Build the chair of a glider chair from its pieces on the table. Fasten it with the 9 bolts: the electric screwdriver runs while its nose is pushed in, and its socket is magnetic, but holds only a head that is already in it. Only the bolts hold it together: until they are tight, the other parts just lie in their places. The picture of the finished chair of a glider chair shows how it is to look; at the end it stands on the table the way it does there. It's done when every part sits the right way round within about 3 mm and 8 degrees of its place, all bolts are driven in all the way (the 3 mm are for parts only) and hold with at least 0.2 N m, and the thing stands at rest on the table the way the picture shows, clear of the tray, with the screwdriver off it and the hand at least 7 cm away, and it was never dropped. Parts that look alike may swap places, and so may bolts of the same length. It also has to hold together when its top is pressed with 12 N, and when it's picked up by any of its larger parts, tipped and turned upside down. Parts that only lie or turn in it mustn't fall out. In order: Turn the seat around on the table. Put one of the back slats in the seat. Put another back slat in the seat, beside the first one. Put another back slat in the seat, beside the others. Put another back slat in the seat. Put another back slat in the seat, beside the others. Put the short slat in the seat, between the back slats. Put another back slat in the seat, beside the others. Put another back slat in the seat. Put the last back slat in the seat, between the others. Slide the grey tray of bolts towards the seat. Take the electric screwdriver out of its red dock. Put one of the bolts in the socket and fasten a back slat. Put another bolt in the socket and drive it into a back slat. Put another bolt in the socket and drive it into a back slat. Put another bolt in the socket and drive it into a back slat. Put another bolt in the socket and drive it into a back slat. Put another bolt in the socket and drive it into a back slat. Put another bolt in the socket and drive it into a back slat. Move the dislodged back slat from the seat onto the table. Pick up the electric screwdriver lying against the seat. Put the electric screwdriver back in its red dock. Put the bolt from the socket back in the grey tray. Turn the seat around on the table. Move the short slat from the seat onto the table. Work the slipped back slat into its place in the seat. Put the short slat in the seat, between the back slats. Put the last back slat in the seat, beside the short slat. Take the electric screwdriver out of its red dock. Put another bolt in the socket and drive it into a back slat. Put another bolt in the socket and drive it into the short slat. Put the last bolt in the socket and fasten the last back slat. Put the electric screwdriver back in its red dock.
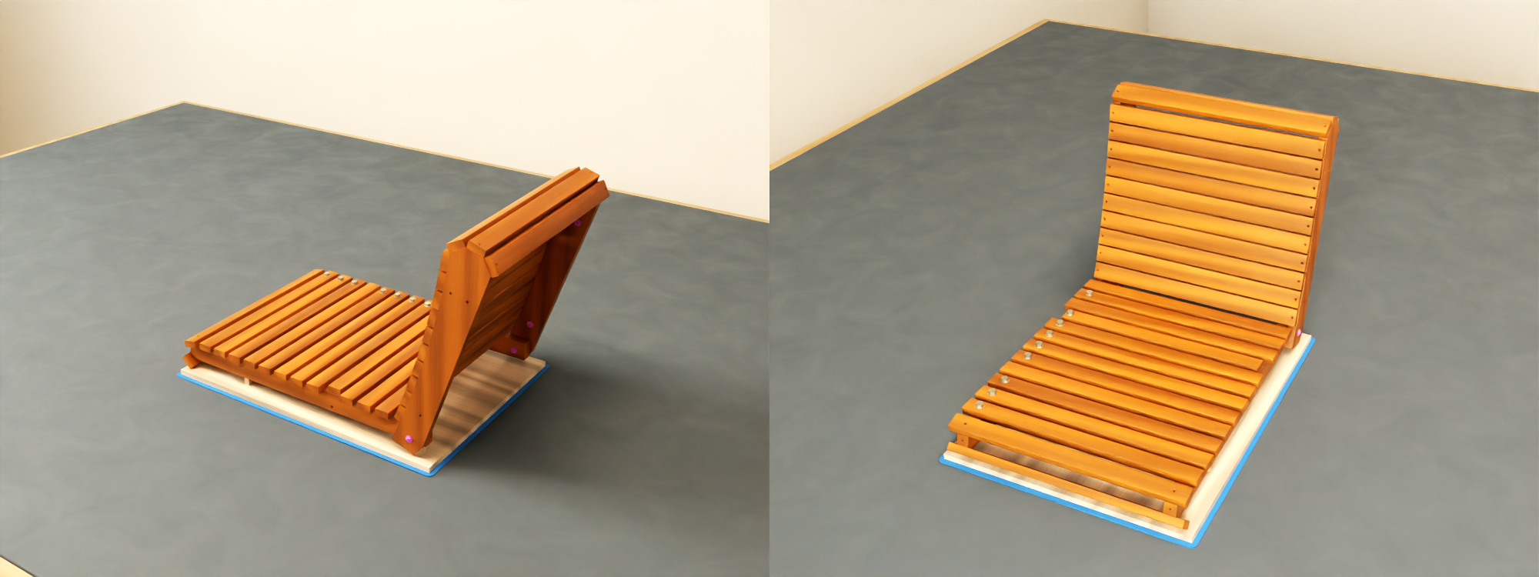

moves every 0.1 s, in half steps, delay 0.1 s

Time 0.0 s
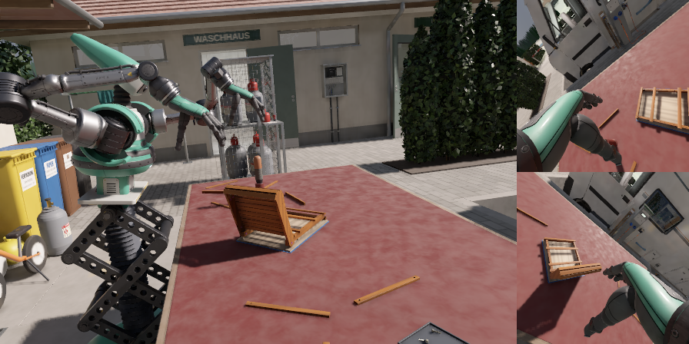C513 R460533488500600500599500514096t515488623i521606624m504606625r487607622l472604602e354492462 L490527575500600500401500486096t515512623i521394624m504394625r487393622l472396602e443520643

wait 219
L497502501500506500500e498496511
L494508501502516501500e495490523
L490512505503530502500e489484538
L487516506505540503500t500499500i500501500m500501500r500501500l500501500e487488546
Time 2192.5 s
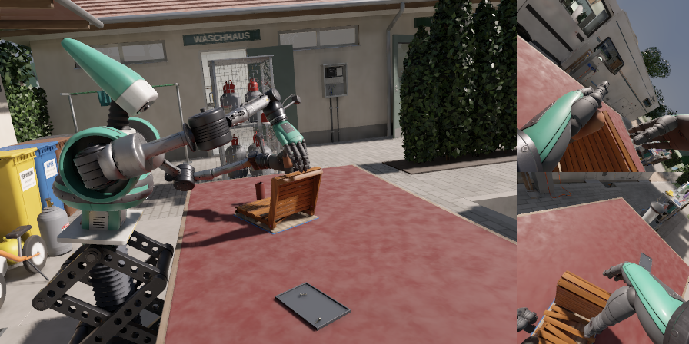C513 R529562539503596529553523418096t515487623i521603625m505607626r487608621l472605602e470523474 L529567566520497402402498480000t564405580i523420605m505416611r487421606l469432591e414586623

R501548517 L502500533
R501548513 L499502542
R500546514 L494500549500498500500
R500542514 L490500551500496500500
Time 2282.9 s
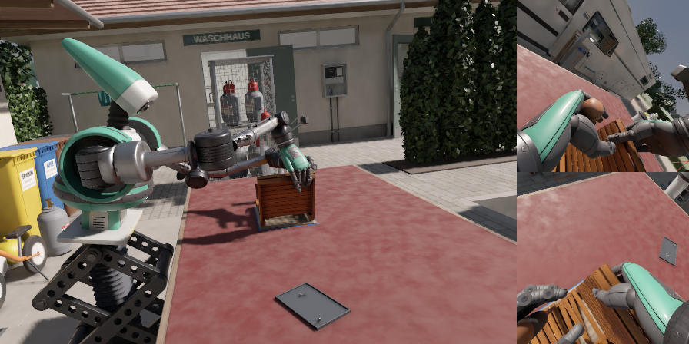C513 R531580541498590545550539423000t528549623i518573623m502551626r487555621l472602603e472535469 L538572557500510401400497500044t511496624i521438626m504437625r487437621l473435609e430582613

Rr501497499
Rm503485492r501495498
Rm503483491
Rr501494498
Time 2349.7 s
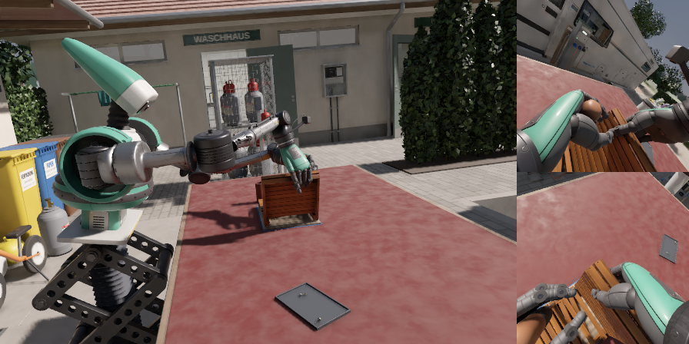C513 R532580540498588547548542423000t529547623i519569623m504552627r488555621l472603603e472535467 L537573553493525404400500507026t514478625i521438626m504437625r487437621l472433609e434577613

Rr500501500
Rm501482490r500505501
Rt494541474m501482491r500504501
Rt494540474m501485492r500498499
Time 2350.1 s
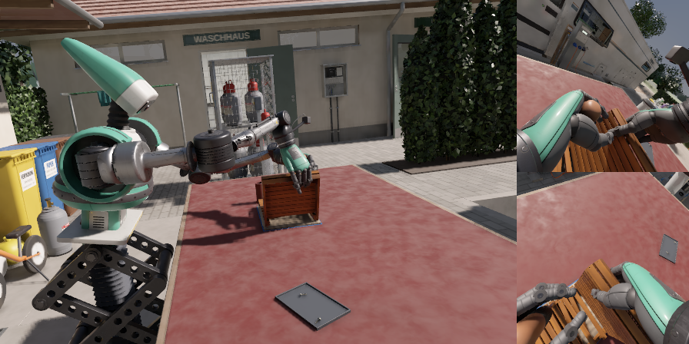C513 R531580540498588547548542423000t529547623i519569622m505551626r488554620l472603603e472535467 L537573553493525404400500507026t514478625i521438626m504437625r487437621l472433609e434577613

Rt494541474m501483492
Rt494539474m502488493
Rt494540475m503484492
hold
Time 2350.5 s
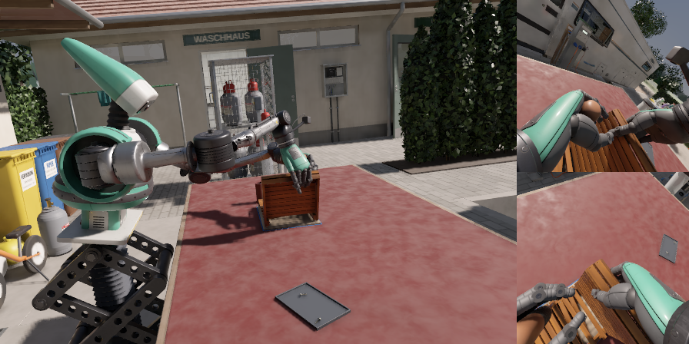C513 R532579540498588547548542423000t528547623i519569622m503550626r488553620l472603603e472535467 L537573553493526404400500508026t514478625i521438626m504437625r487437621l472433609e434577613

hold
Rt494541474m503486493
hold
Rt494541474m503485492r501496499
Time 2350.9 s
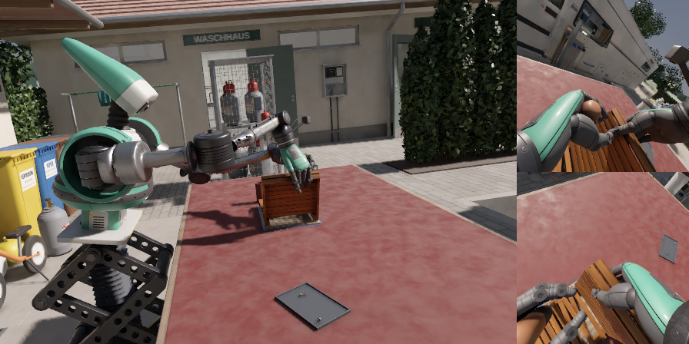C513 R531580540498588547548542423000t529547624i519569622m503549625r487555620l471603603e472535467 L537573553493525404400501508026t514478625i521438626m504437625r487437621l472433609e434577613

Rm502483492r501500500
Rm502484492r500501501
Rm502483491r500503501 L498500499499500502500
Rr500501500 L500496514492502502500
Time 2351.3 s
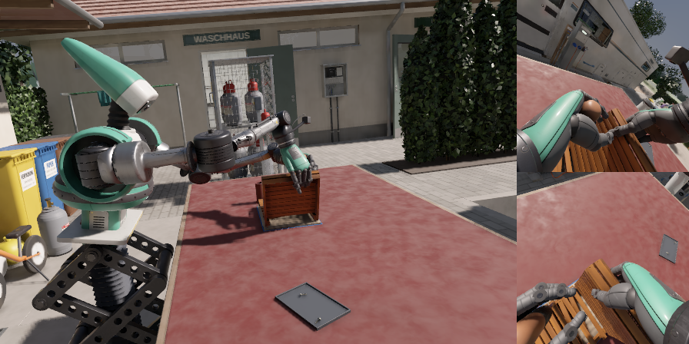C513 R532580540498588547548542423000t528547623i519569622m503551627r488552620l472603603e472535467 L537573553493525404400500508025t514477625i521438626m504437625r487437621l472433609e434577613

Rt494540474m502485491r500501500 L502494530484502502500
Rt494541474m502483491r500498499 L504490538483502501500
Rt494541474 L505492539487500501500
Rt494540474m501488493 L502492537492500502500
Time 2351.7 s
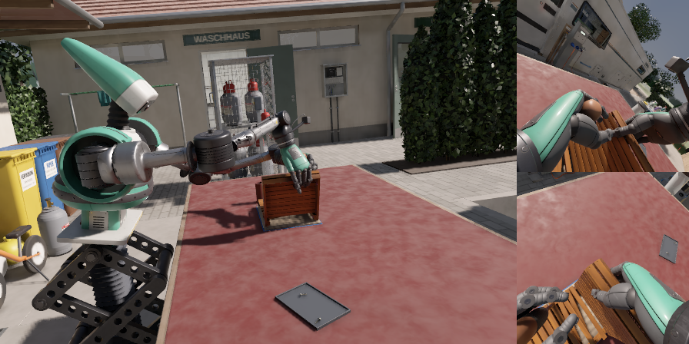C513 R531580540498588547548542423000t529547624i519569622m504550625r488554620l472603603e472535467 L537571557491518402400501509020t515472625i521438626m504437625r487437621l472434609e434578612

Rt495541474m502484492 L496492531493500500500
Ri501488498 L490492527493500500500
Rr501499500 L486496525492500502500
L485498523494500501500
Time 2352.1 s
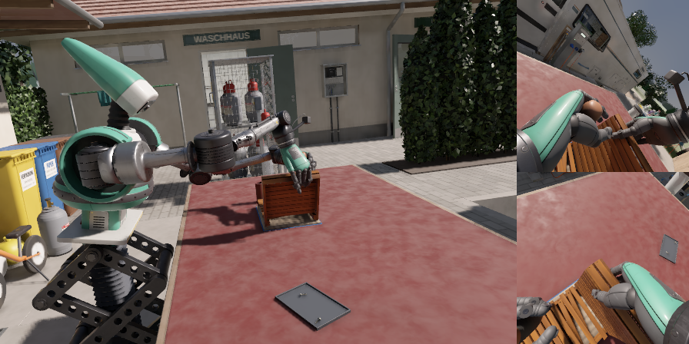C513 R532580540498588547548542423000t528547624i519568622m502549625r487554620l472603603e472535467 L537570563491512401400501509016t515469625i521438626m504437625r487437621l473435609e434578613

L488500526494500501500
Rr501497499 L494500527494498501500
L500500529494498501500
L507500526494498501500
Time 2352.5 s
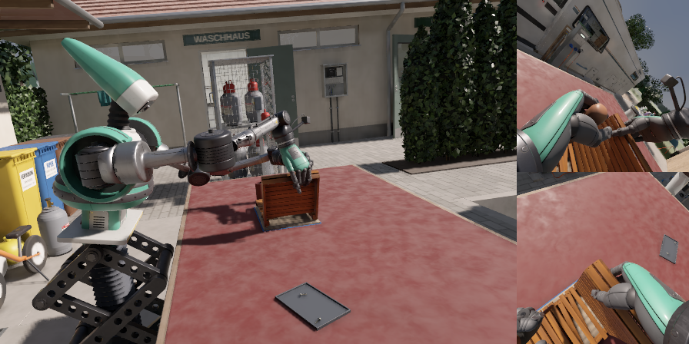C513 R531580541498589546549542423000t528546624i519566622m503549626r487555621l472603603e472535467 L535570568490507401400501510016t515468624i521438626m504437625r487437621l473433610e432579614

L514500523494500501500
L519500522494498501500
L520500520496498502500
Rt494542473m503488493 L521500516496498502500
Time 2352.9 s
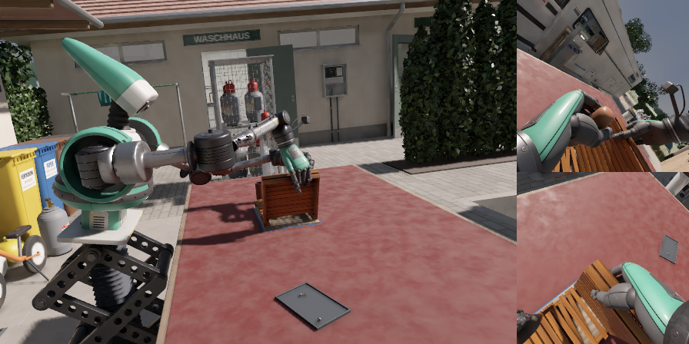C513 R531580541497589546549542423000t528545624i519567622m503549625r487555621l472603603e472535468 L537570572490502401400501510018t515470625i521438626m504437625r487437621l473432610e434578612

L520500510496500502500
Rt494542473m503486493 L514500507
hold
Rt495542474
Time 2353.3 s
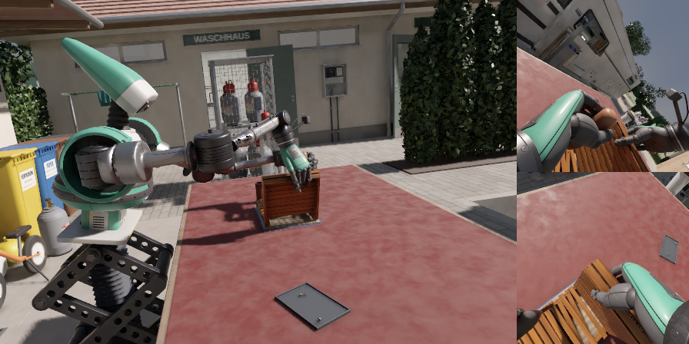C513 R531579540497588547549542423000t528546624i519566622m502548625r487556621l472603603e472535467 L540570573490499400400500510022t515474625i521438626m504437625r487437621l473433610e438575609

hold
Rt494541473m502489493 L501498503
Rt494542473m502485492
hold
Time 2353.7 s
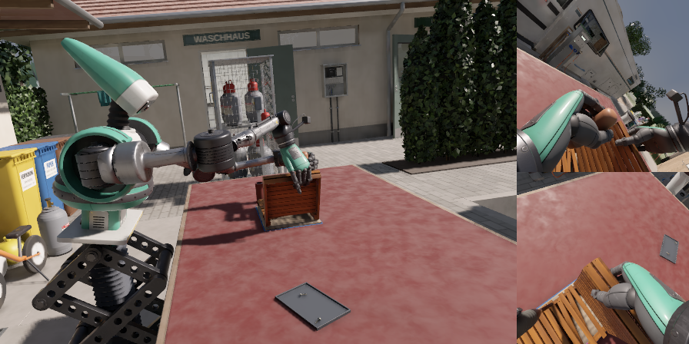C513 R531580540497588547549542423000t528546624i519566622m503549626r488554620l472603603e472535467 L541570574490499400400500510022t515474625i521438626m504437625r487435622l473432610e438574609

Rt495541474r500500501
Ri501488498r500501501
Rr500502501 Lt500494499
Rr499504501
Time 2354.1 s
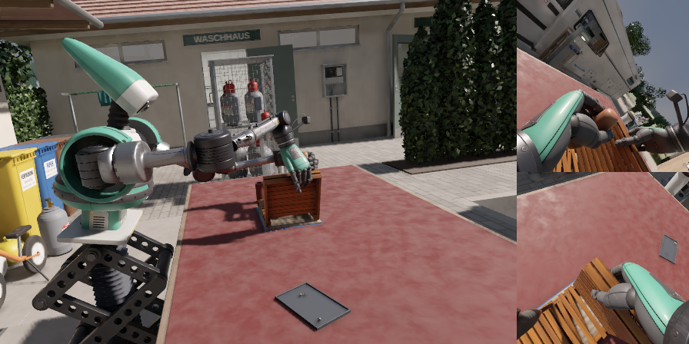C513 R531580540498589546548541423000t528546624i519566622m504550626r488553621l472603603e472535467 L541570574490499400400501510022t515475625i521438626m504437625r487435622l472432610e438574609

Rr499503501
Rr500500499
Rt495541473m501487491r500498499
Rt495542474m501483491r501497499
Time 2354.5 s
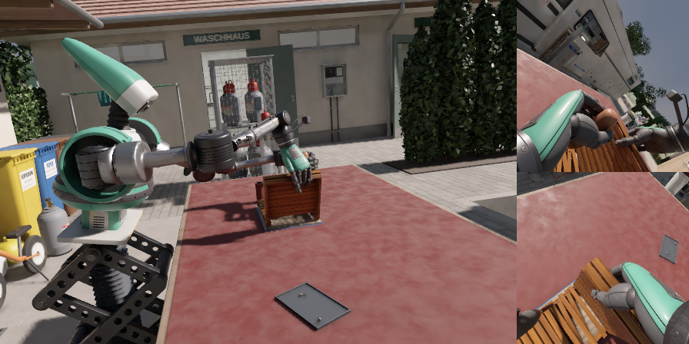C513 R532580540498588547548542423000t528545624i519567623m504551626r487556621l472603603e472535467 L541570574490499400400501510023t515475625i521437626m504437625r487434622l472432610e438574609

Rr500497499
Rr500499500
Rr500501500
Rt495541473m501485491r500502501
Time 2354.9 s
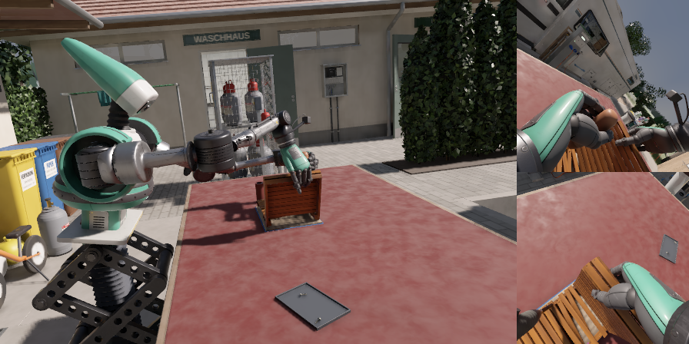C513 R532580540498588547548542423000t528546624i519567623m504551626r488552620l472603603e472535467 L541569574490499400400501510024t515475626i521437626m504436626r487434622l472432610e438574609

hold
Rt495542474m501483491r500499500 L500500500
Rt495541473m501485492r500499500
Rt495542474m501483492r500500499
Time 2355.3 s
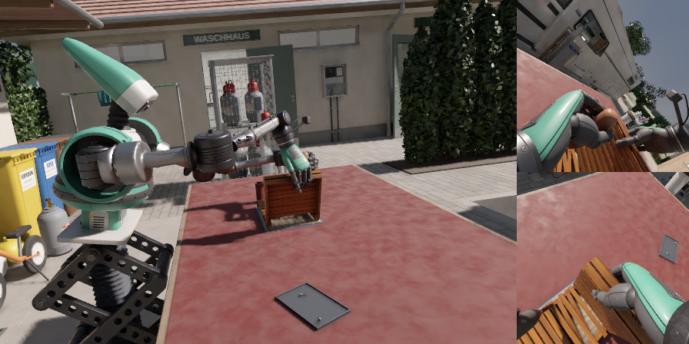C513 R532580540498588547548542423000t527546624i519567623m505551626r488554621l472603603e472535467 L541570574490499400400500510022t515474625i521437626m504437625r487434622l473432610e439574609

Rr500502500
hold
Rr500497499
Rt496542473r501496499
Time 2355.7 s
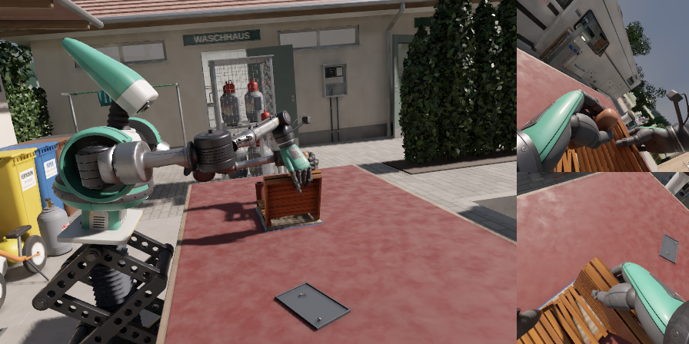C513 R532580540498588547548542423000t527546624i519567623m503550626r488556621l472603603e472535467 L541570574490499400400501510023t515475625i521437626m504436626r487434622l472432610e439574609

Rt496542473m502486492
Rm503484491r500499500
hold
Ri501487497r500502501
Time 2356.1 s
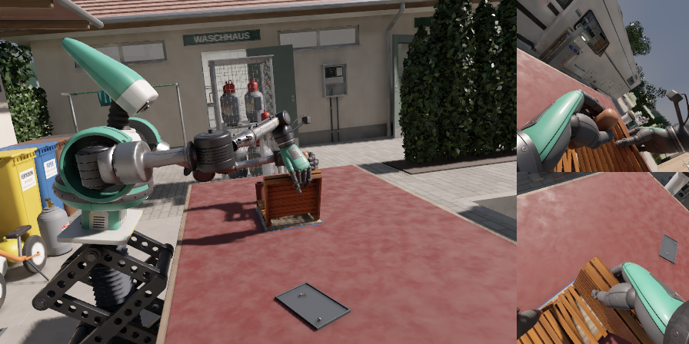C513 R531580540498589546548542423000t527546624i519568623m504551626r488552620l472603603e472535467 L541570574490499400400500510023t515475626i521437626m504436626r487434622l472433610e439574609

hold
hold
Ri501489498
Rr501497499
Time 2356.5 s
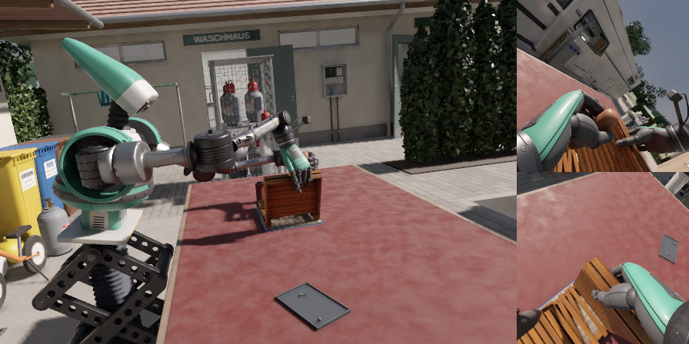C513 R531580540498588547548542423000t527546624i519567622m503550626r487556621l472603603e472535467 L541570574490499400400500510024t515475626i521437626m504436626r487434622l472433609e439574609

Rt496541473m503487492r501495498
Rt495542473m503485492
Rr501494498
hold
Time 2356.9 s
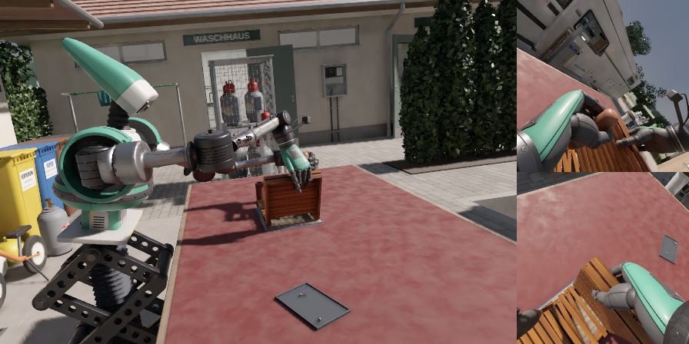C513 R531580540498589546548542423000t527546624i520566622m503549625r487557621l472603603e472535467 L541570574490499400400500510024t515476626i521437626m504436626r487434622l472433610e439574609

Rr501497499
Rr500499500
Rr500501500
Rr500499500
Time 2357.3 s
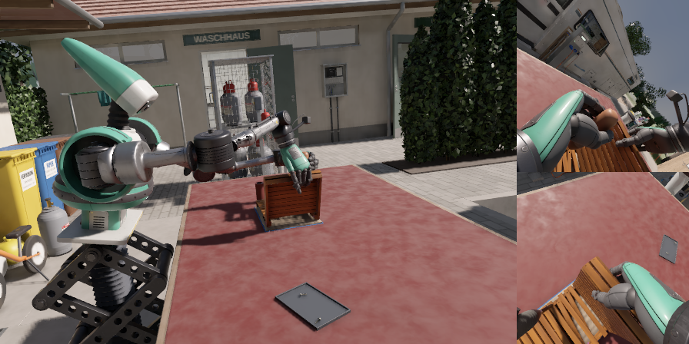C513 R531580540497588546548542423000t526546624i520567622m503549626r488554621l472603603e472535467 L541570574490499400400500510024t515475626i521437626m504436626r487434622l472433610e439574609

Rm502487493
Rm503484491
Rm502484492r500501500
Rm502483491r500502500
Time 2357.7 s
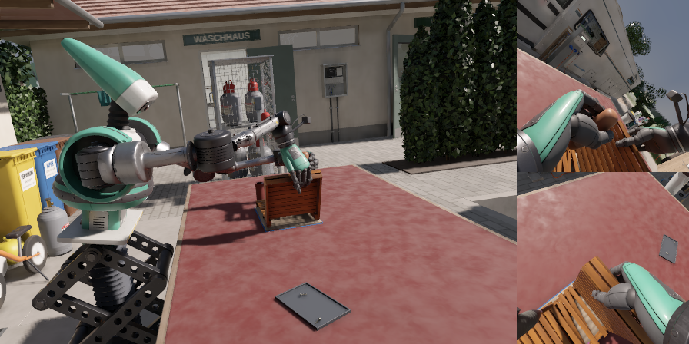C513 R531580540498589546548541423000t526546624i520566622m504551626r488554621l472603603e472535467 L541570574490499400400500510024t515475626i521437626m504436625r487434622l472433610e439574609

Rm502484492
Rr500499499
Rr500496499
hold
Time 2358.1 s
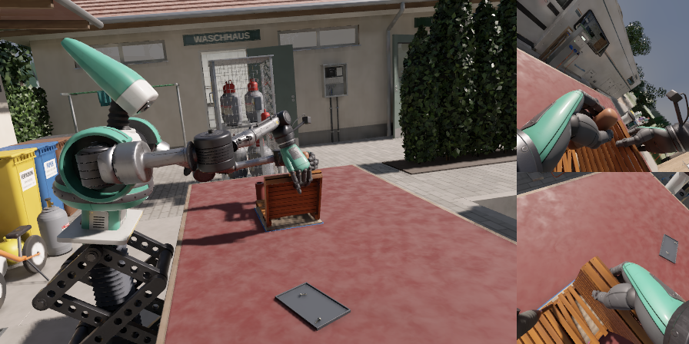C513 R531580540497588547548542423000t526546624i520567622m504551627r488555621l472603603e472535467 L541570574490499400400500510022t515474625i521437626m504437625r487434622l472433610e439574609

hold
Rr500504501
Rr500505502
Rm501485491r500504501
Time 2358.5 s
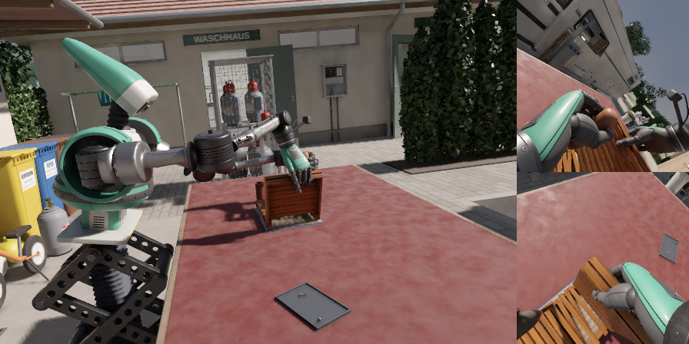C513 R532580540497588547548543423000t526545624i520567622m504551627r488552620l472603603e472535467 L541570574490499400400500510023t515474625i521437626m504437625r487434622l472432610e439574609

Rr500498499
Rm501483491
Rr500496498
Rm502483492r500499500
